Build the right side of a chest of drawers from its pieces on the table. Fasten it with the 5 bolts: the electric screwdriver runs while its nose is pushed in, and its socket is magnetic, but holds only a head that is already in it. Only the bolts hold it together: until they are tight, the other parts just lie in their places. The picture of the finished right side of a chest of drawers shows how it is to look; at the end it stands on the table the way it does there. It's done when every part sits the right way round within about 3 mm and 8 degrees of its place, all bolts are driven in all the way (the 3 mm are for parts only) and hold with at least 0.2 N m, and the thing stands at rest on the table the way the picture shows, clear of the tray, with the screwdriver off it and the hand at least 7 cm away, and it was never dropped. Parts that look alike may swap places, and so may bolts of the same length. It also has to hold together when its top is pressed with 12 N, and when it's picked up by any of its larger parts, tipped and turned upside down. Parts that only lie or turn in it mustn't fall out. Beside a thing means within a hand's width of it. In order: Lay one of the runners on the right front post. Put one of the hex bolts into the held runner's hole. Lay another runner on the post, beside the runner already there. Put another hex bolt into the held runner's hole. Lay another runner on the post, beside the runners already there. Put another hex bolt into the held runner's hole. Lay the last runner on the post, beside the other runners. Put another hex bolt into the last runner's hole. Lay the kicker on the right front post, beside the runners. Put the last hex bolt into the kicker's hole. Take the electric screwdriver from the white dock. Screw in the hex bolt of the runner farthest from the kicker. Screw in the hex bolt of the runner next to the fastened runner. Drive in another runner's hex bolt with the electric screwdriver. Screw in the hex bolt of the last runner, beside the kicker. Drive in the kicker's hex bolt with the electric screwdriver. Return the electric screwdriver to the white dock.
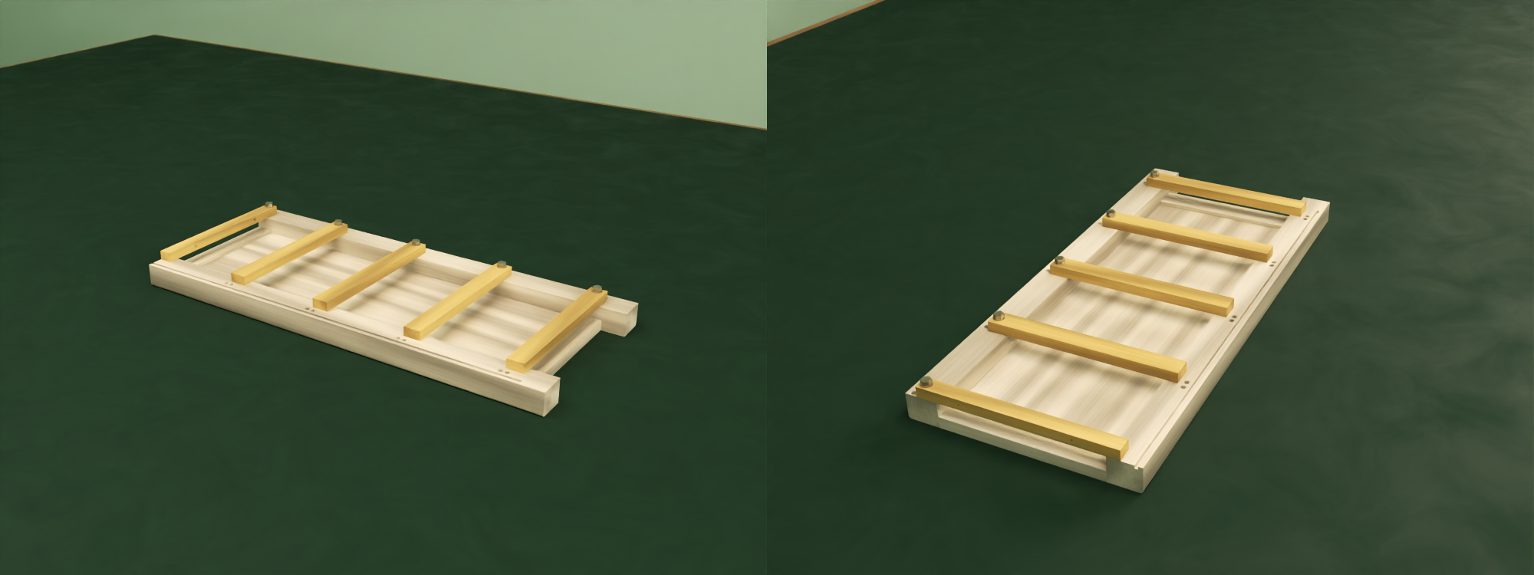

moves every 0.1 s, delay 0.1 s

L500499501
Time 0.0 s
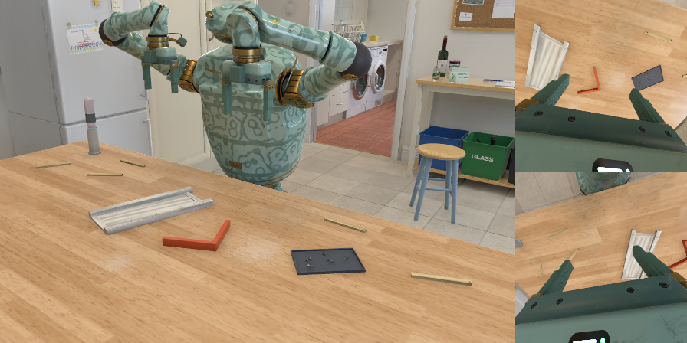C520 R426559601500600500580500440110e376517653 L494560519501600500581499441110e560528537

R500500501
hold
R501499501 L501500500
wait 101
R500497501 L500496501
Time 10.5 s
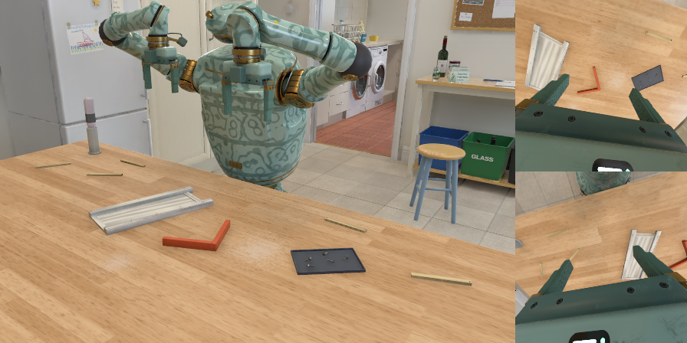C520 R426559601500600500580500440110e376517653 L494561519501600500581499441110e560529537

R501490502 L501489502e502484506
R502481502499500501500 L502481503499500500500e503472510
R502475502e507475506 L502473503499500501500e502466511
R501474502e506474506 L501473501e500466510
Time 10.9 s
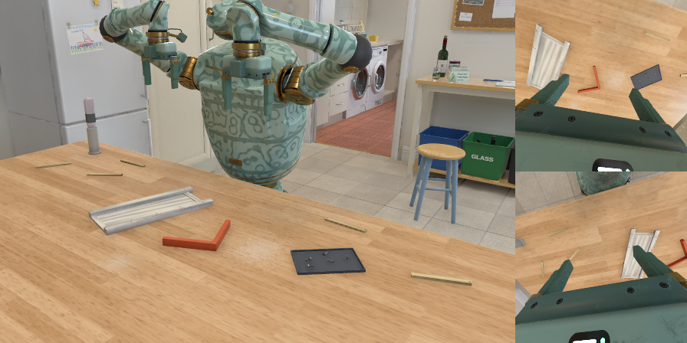C520 R426554601500600499580500440110e378512654 L494556520501600500581499441110e560522539

R499474500e506473507 L499474499e499467509
R499476499e506475506 L499477499e498470507
R500482499500500499500e504481503 L500483500e499477504
R500491499 L500492500
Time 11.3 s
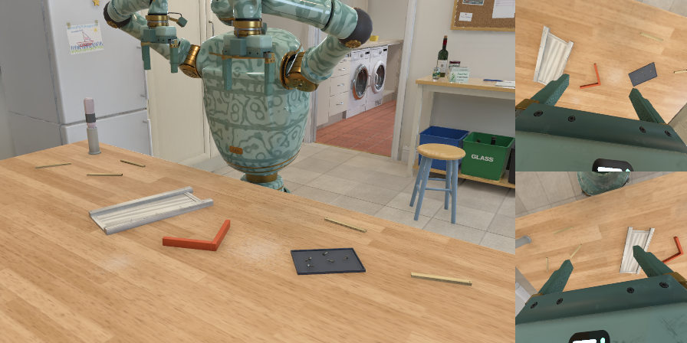C520 R426542601500600499580500440110e381501657 L494544520500600500581500441110e560507544

R499499499 L499499499500500500500
hold
hold
hold
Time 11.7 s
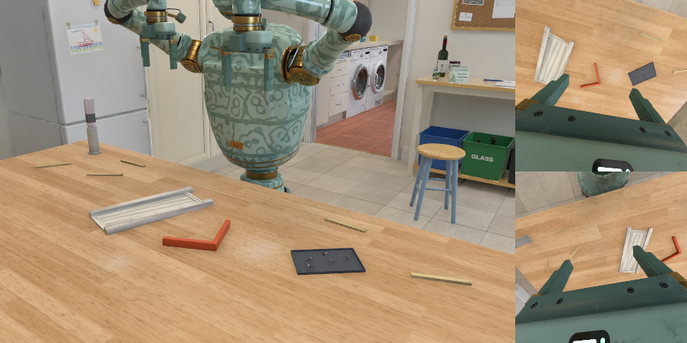C520 R426541601501600500580499440110e381499657 L494543519501600500581500441110e560505544

L501498501
hold
hold
hold
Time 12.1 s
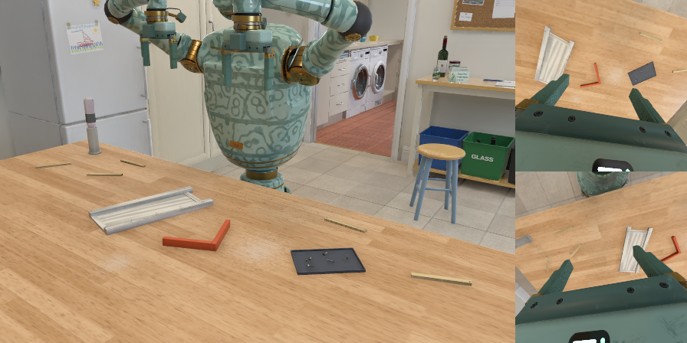C520 R426541601501600499580499440110e381499657 L494543519500600500581500441110e560505544

hold
hold
hold
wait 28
R502500500500501499500
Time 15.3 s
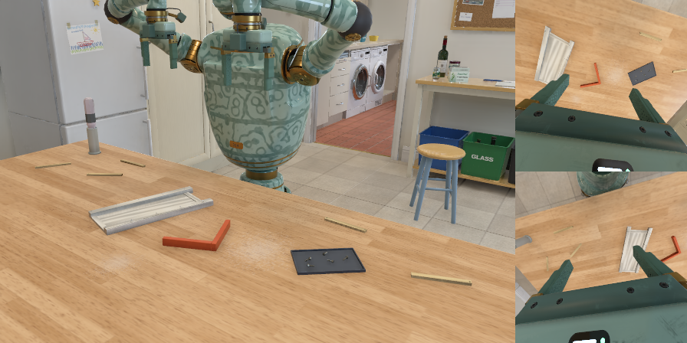C520 R426541601501600499580499440110e381499657 L494542519500600500581500441110e560505544

R504501499500502498500
R507502498500502496500e499501499
R511503497499503493500e499502500
R514504497499506491500e498504500
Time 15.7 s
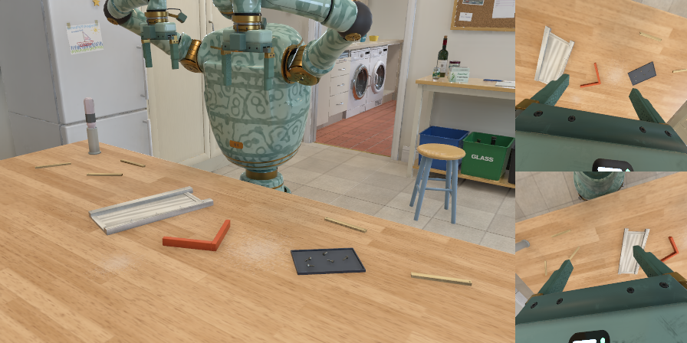C520 R428541600505600499578495437110e381499657 L494542519500600500581500441110e560505544

R517504496499507490500e497506499
R521503496499509487500e496506499
R525502495500511484500e496507499
R529500495501513482500e496509499
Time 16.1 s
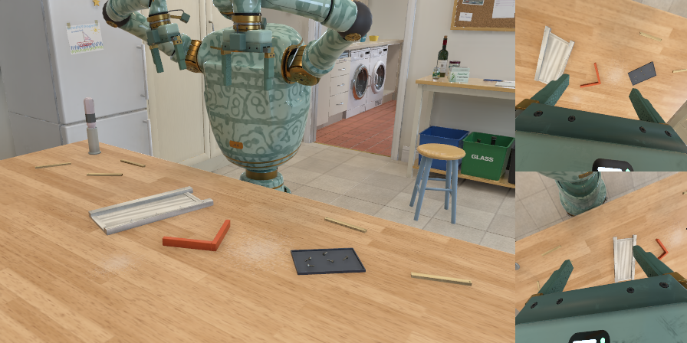C520 R437543598523597496567482428110e380501656 L494542519500600500581500441110e560505544

R531498494502515479500e495511499
R534494492504518476500e494511499
R536489492507520474500e494511499
R537485492510522471500e494513499
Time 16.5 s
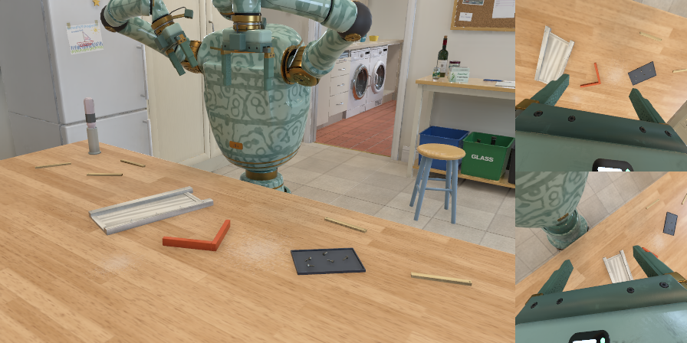C520 R451541595551586492539469413110e378505655 L494542519500600500581500441110e560505544

R535479489513524468500e493515499
R531473485517526466500e493515500
R527469483521527464500e494515500
R520466478525528461500
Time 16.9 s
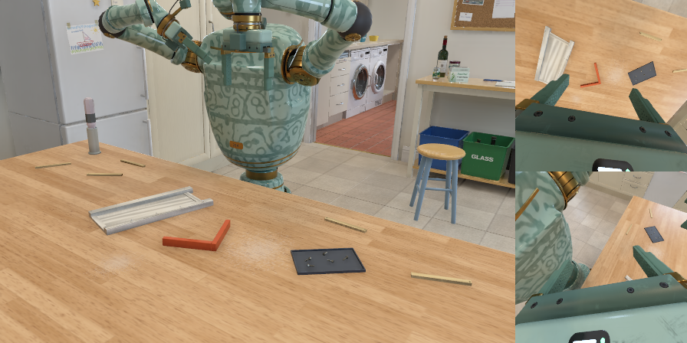C520 R465532589581556483490484402110e376510655 L494543519500600500581500441110e560505544

R510463473529529459500e493517501
R500465470533529458500
R490470466536528456500
R479477460539528454500
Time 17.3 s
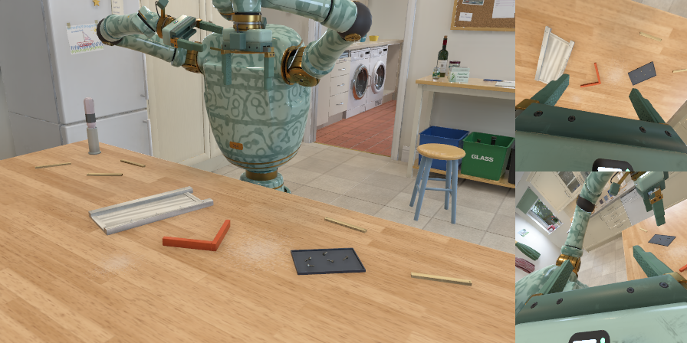C520 R468517576590514460458546422110e374517655 L494542519500600500581500441110e559505544

R468487458540527454500
R461499459541527452500
R455512462541528452500
R449527466542528452500e496518503
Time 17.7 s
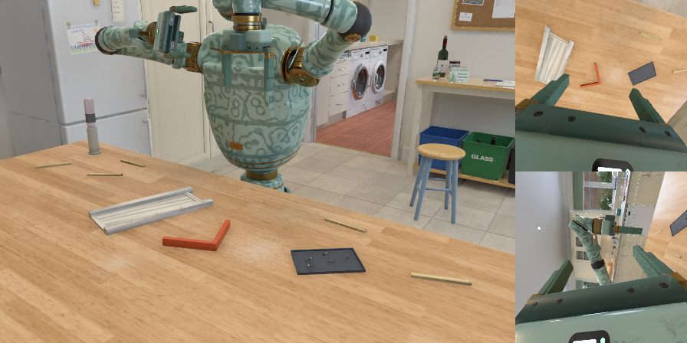C520 R453514558567492426493598482110e371525655 L494542519500600500581500441110e560505544

R447541472541529453500
R449551482539530455500e497517502
R452560491537530457500
R457564499536531461500
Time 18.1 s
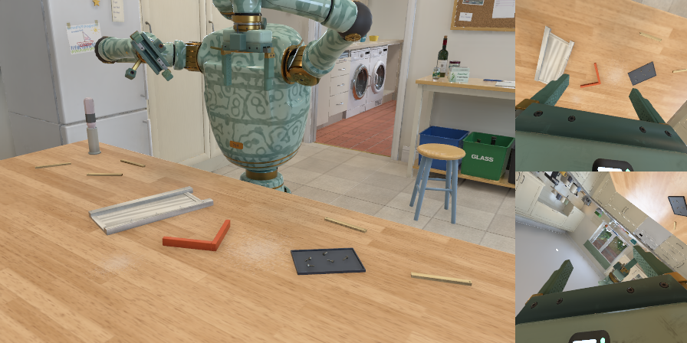C520 R431533548528511405562573527110e370532656 L494543519500600500581500441110e560505544

R465563504534530466500e502519493
R477560505532528471500e506526486
R488557506531523475500e510530480
R498553509530518478500e512532478
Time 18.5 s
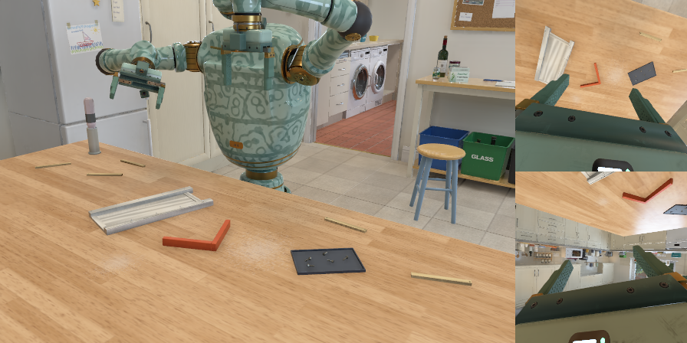C520 R418560549503550414597520515110e371542653 L494542519500600500581500441110e560505544

R504549513530514481500e514533479
R506546519529510485500e515531483
R503543525527506490500e513528490
R497541528526503496500e511523495
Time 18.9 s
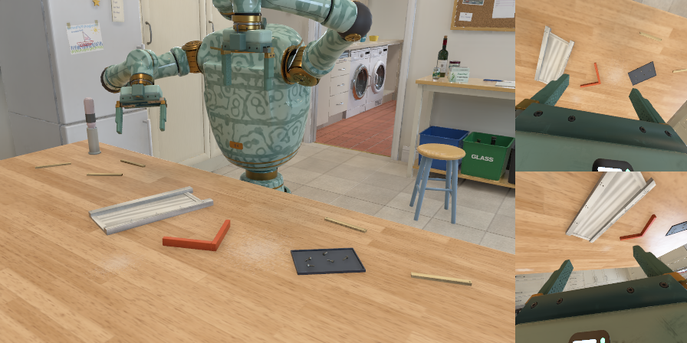C520 R419582556507582443599490498110e376556646 L494542519500600500581500441110e560505544

R492537529523500500500e508518498
R489533530521498503500e504515501
R486529530519496504500e502512503
R485524528516495504500e502509504
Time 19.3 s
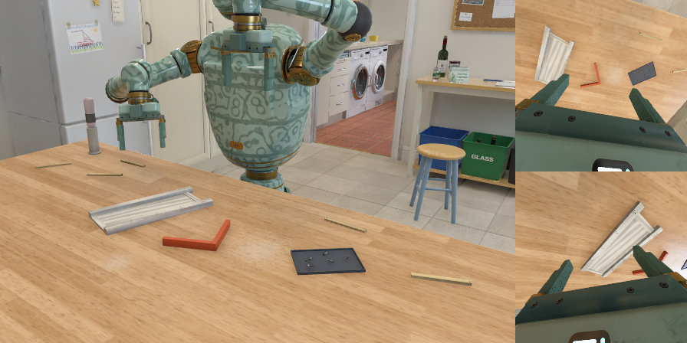C520 R415598569507596473600492495110e379565645 L494543519500600500581500441110e560505544

R486520525514495505500e501507504
R488517521512496504500e501506503
R490513517510496503500e501505503
R491510514508496503500
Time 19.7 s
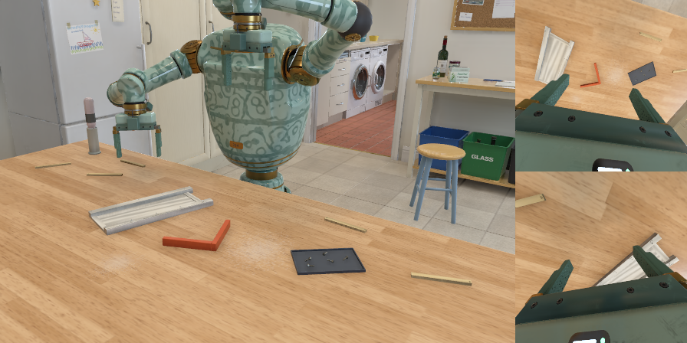C520 R410606579503600492600497501110e380569647 L494542519500600500581500441110e560505544

R494507511506497502500e500503501
R496504507504498501500
R498502503
hold
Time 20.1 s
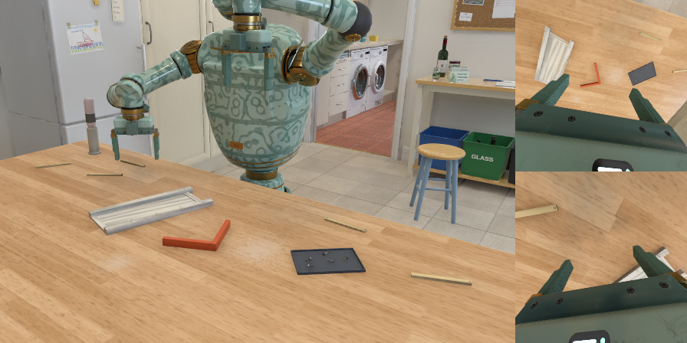C520 R407609583501600500600499505110e380571648 L494542519500600500581500441110e560505544

hold
hold
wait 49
B500504500
B501511500
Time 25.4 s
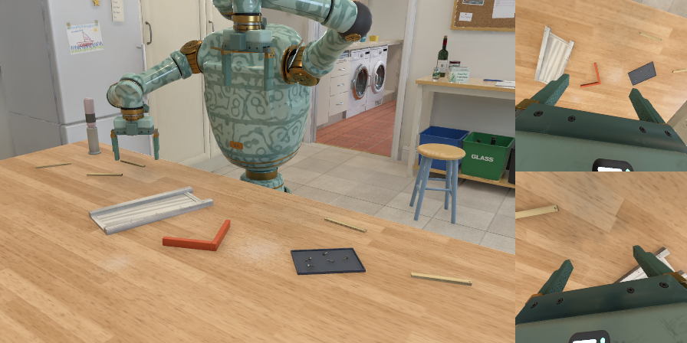C520 R407609583500600500600500505110e380571648 L494542519500600500581500441110e560505544

B502518500
B503526500
B503534500
B503540501
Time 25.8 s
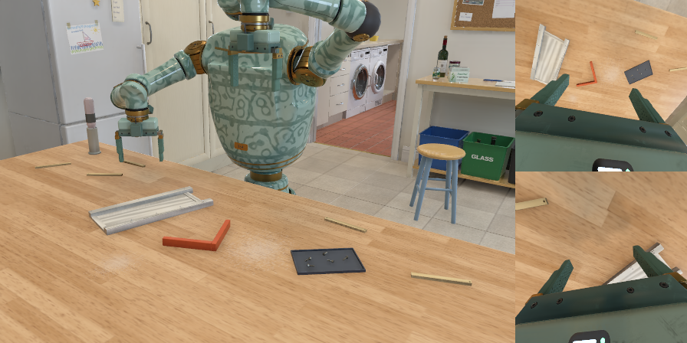C520 R413609578501600500600499505110e386571643 L500542514500600500581499441110e565505539

B504546501
B505552500
B506557500
B506559501
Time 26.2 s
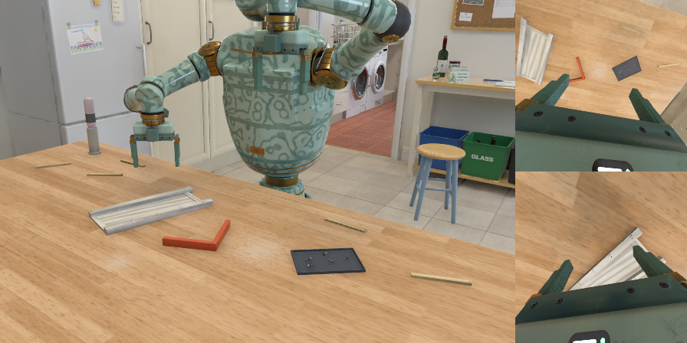C520 R428609565501600500600499505110e401571629 L515542501500600500581499441110e581505525

B506561501
B505562500
B505562500
B506562501
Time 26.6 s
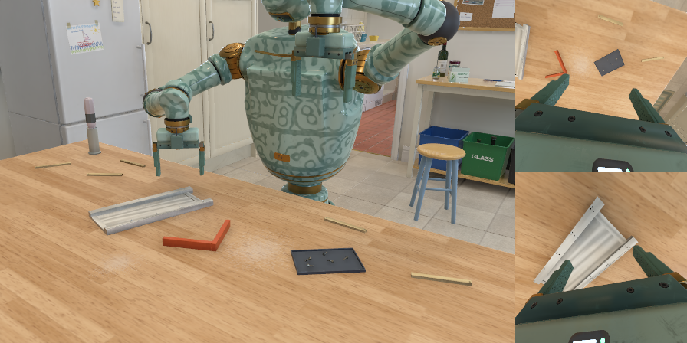C520 R449609546500600500600500505110e421571611 L536542482500600500581500441110e601505507

B506560501
B505556500
B505553500
B505546500
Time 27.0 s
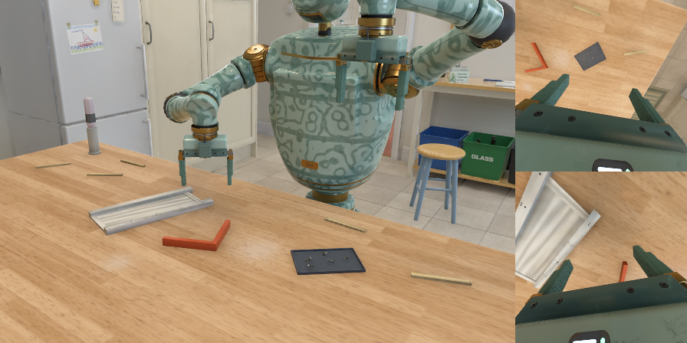C520 R469609528500600501600500506110e441571593 L556543464500600500581500442110e622505490

B504541500
B503535501
B502527501
B502520500
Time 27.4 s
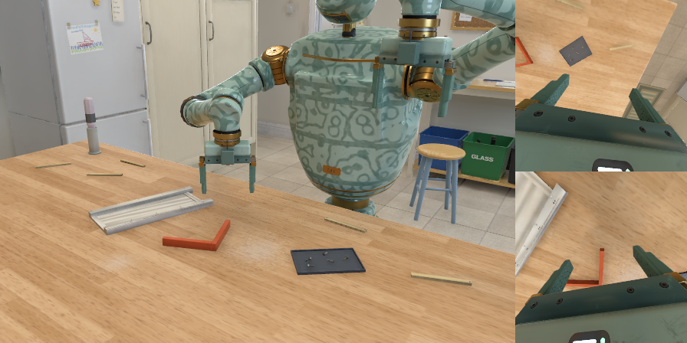C520 R483609516500600501600500506110e455571580 L570543452500600500581500442110e636505477

B501512500
hold
hold
hold
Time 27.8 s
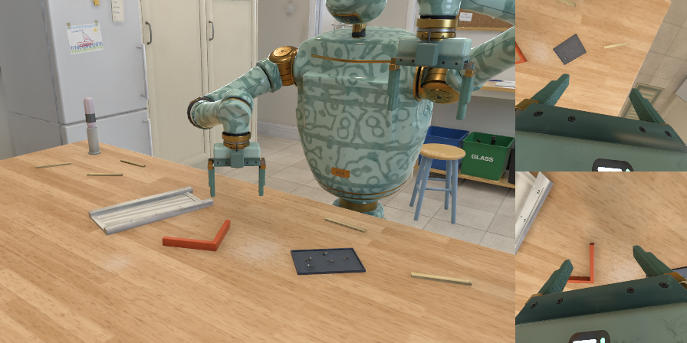C520 R488609512500600501600500506110e460571576 L575543448500600500581500442110e640505474

hold
hold
hold
hold
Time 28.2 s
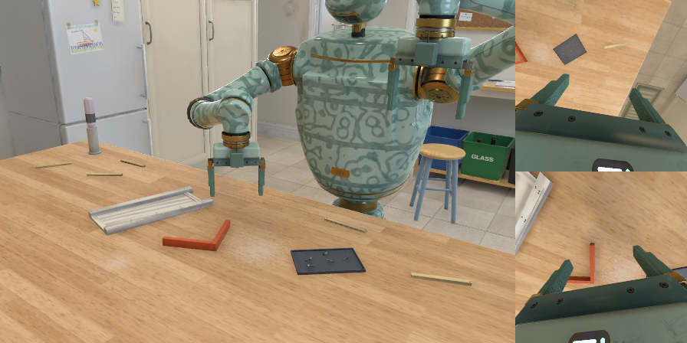C520 R487609512500600500600500506110e460571577 L575543448500600500581500442110e640505474

hold
hold
hold
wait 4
L500502503501503500500
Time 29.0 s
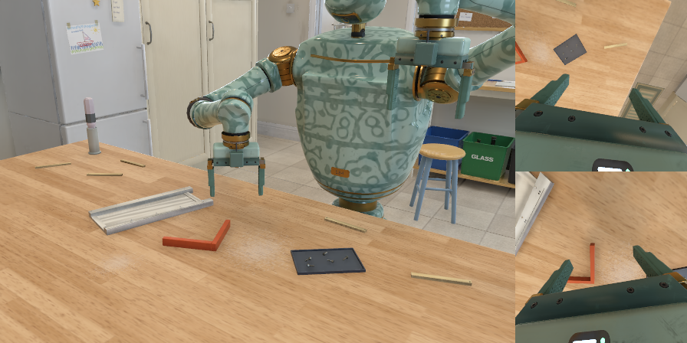C520 R487609512500600500600500506110e460571577 L575542448500600500581500442110e640505474

L499505507501507500493
L498510513502514500500
L497515519504521500492
L497521524506527500500
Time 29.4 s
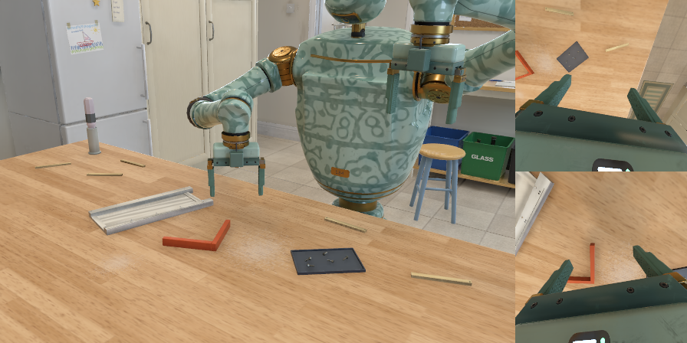C520 R487609512500600500600500506110e460571577 L574546453501600503570501429095e641507473

L497526529508533500492
L496529533509537501500
L495531536509539502491
L495531536510538503500
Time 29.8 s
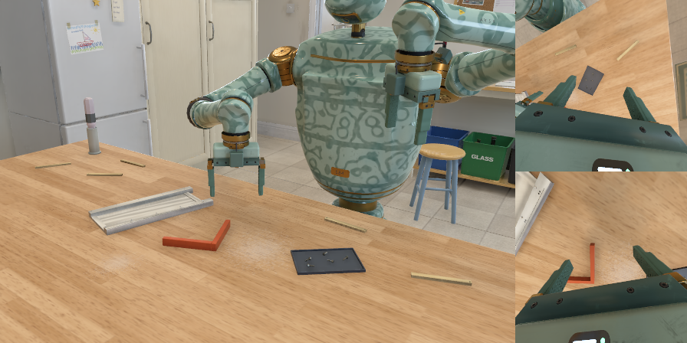C520 R487609512500600500600500506110e460571577 L572558466504599513525512404078e641514470

L494530536511538505492
L494530536511538506500
L496531536511537507491
L496533536511537508500
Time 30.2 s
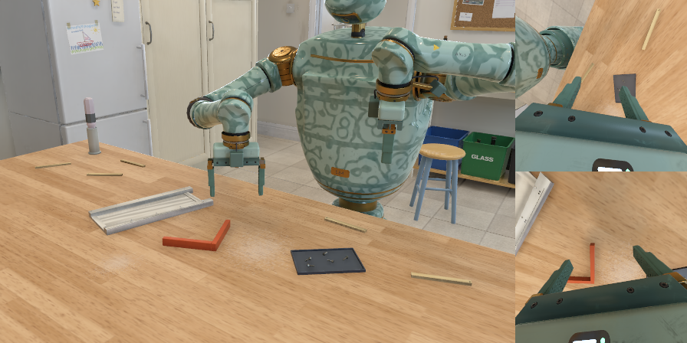C520 R487609512500600500600500506110e460571577 L570572481509596525466527410061e637525466

L495534534512536509492
L495535533512536510500
L496534532512534511492
L496533533513533512500
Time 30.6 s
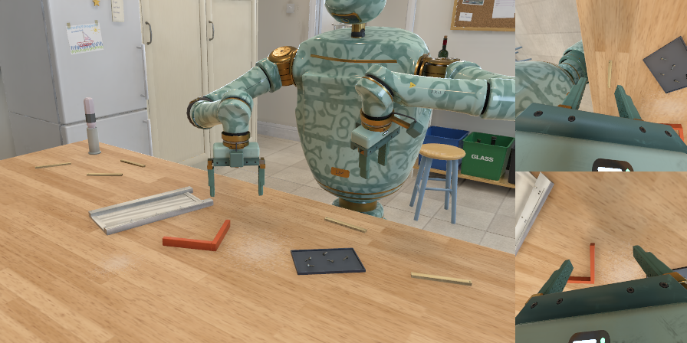C520 R487609512500600500600500506110e460571577 L567588496513592537421532448045e632539463

L496534534513533513493
L496536533513532514500
L495536531513531514494
L496535528511527513500
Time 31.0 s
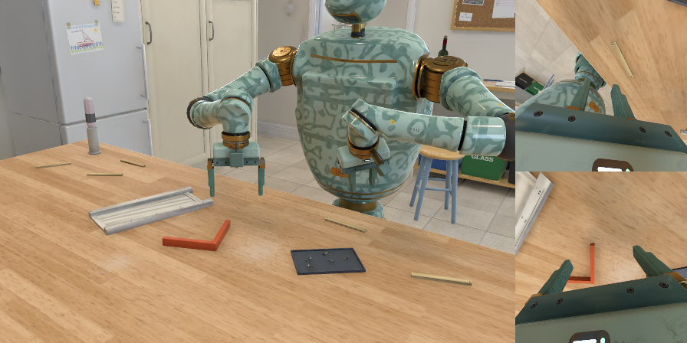C520 R487609512500600500600500506110e460571577 L565604511517586548402519500032e626557465

L498532523509522511500
L499525516507515508500
L500520511505510506500
L500514506502505503500
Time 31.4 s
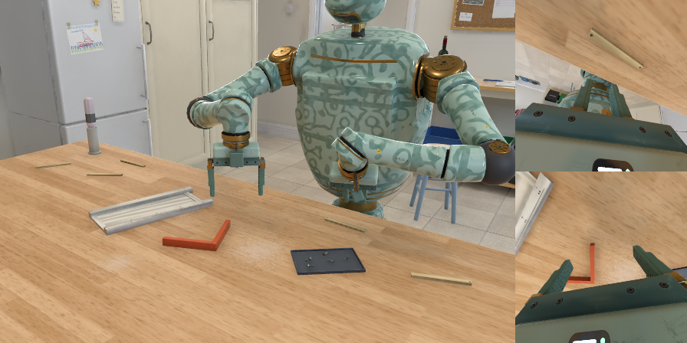C520 R487609512500600500600500506110e460571577 L564617520520582554405503532032e622573470

L500508502500501501503
L501503501
L501501500500500501495
hold
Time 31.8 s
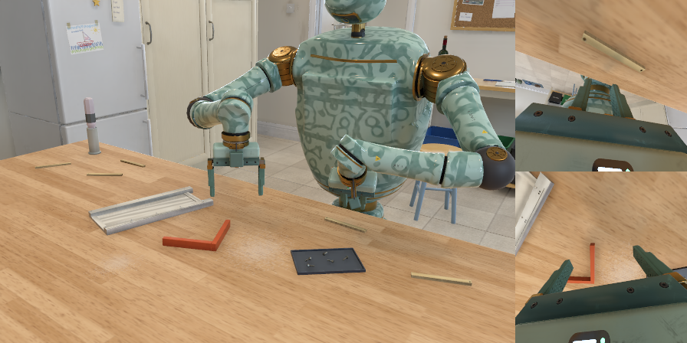C520 R487609512500600500600500506110e460571577 L564620521520582554406500534035e623576471

hold
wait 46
L500500501499500499500
L499500500498498499500e499502501
L499500499496494498500
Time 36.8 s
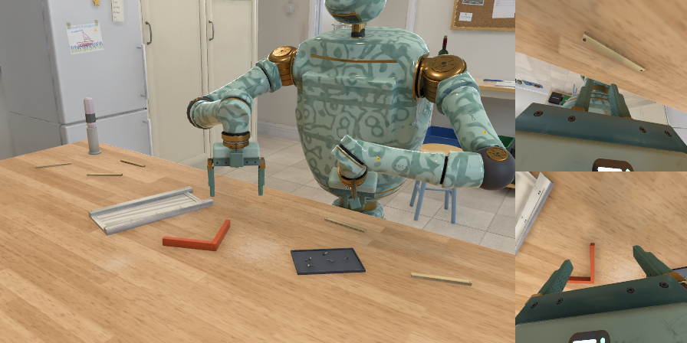C520 R487609512500600500600500506110e460571577 L564621521520582554406501534030e623576471

L498501498493490496500
L497502496490486495500
L497504495486481494500
L496504494484476494500
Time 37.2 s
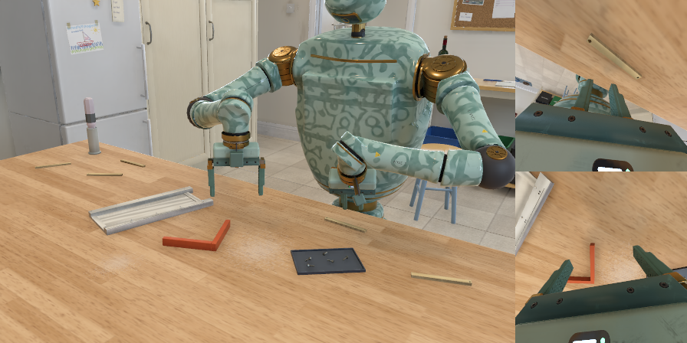C520 R487609512500600500600500506110e460571577 L563621520517586548402509520030e622575471

L496504494483473494500
L495505493483472495500
L495505493483470497500
L495505493484470498500e494497499
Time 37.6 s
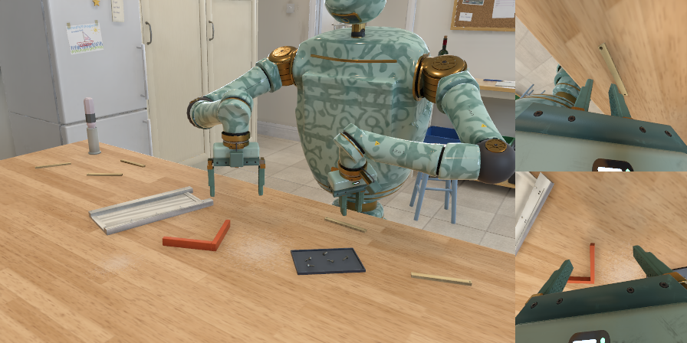C520 R487609512500600500600500506110e460571577 L561623517510595529404517477030e621571469

L496504494485472499500
L497504494486474500500
L497503495489478501500
L497501497492483501500
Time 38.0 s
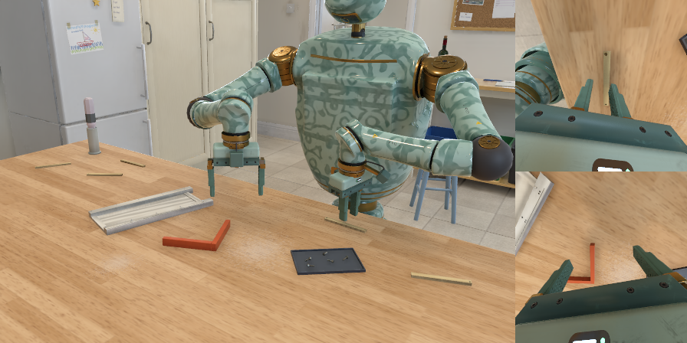C520 R487609512500600500600500506110e460571577 L560626514503600509424508435030e618570468

L498501498495489501500
L499500498497494501500
L500500499498497500500
hold
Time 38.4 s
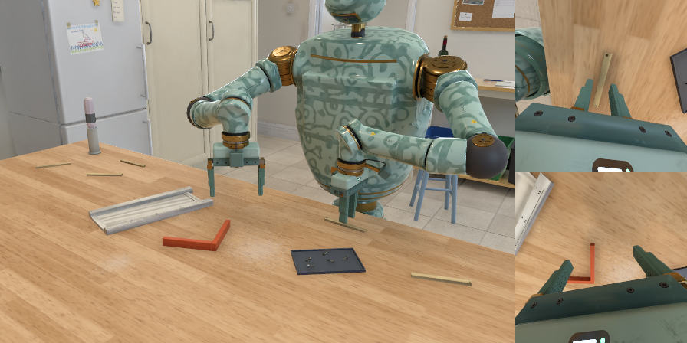C520 R487609512500600500600500506110e460571577 L559626512500600500438500422030e615569468

L500500501500500500500
hold
hold
L501499500
hold
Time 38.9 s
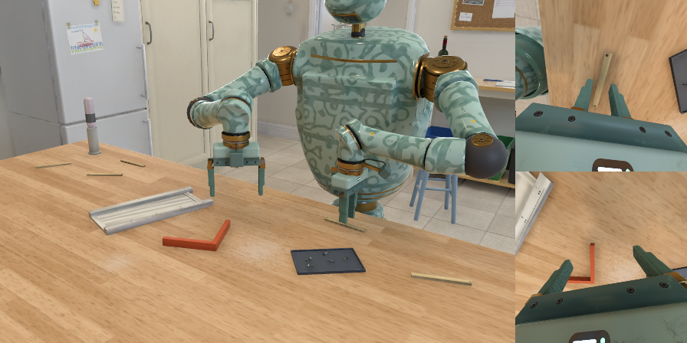C520 R487609512500600500600500506110e460571577 L559626512500600500438500421030e615569468

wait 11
L501500500
L503501498
L507503496
L509505494500500500496
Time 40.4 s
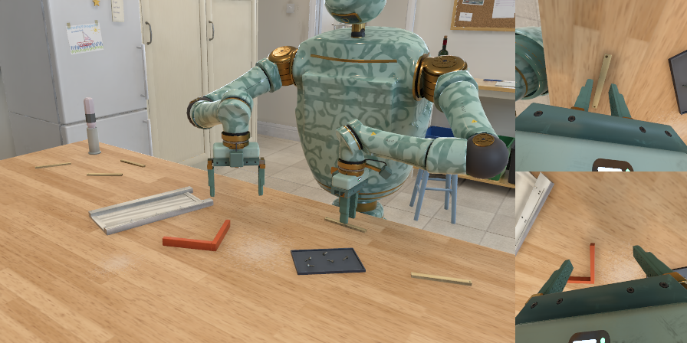C520 R487609512500600500600500506110e460571577 L559627512501600500438500421030e616569468

L508506495
L506507496
L504506498
L502504499500500500493
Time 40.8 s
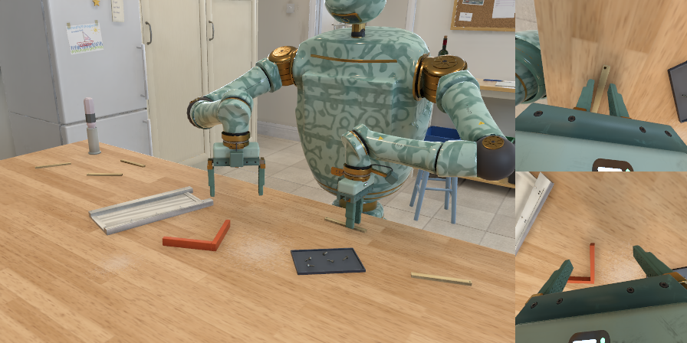C520 R487609512500600500600500506110e460571577 L562629510501600500438500421026e621570468

L501503500
L500502501
L500501501
hold
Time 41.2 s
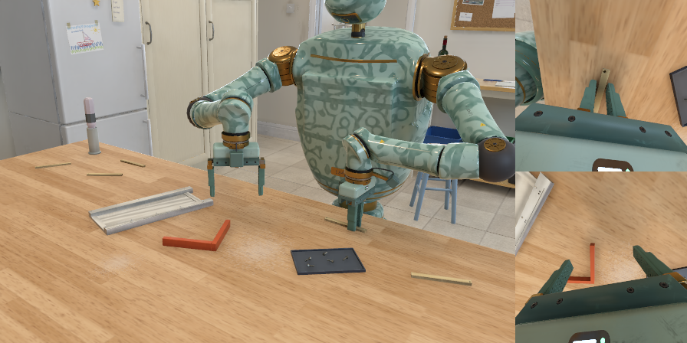C520 R487609512500600500600500506110e460571577 L563631509501600500438500421019e622571469

L500500500500500500495
hold
L500501500
L500501500500500500486
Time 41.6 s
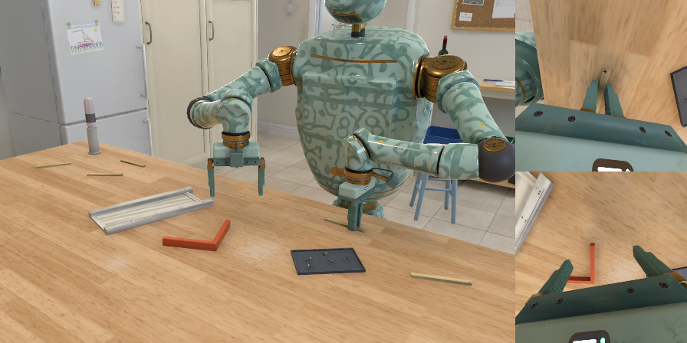C520 R487609512500600500600500506110e460571577 L563631509501600500438500421014e622571469

hold
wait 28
L500499500
R501499500499501498500 L500497500
R503499499497502496496 L499491500
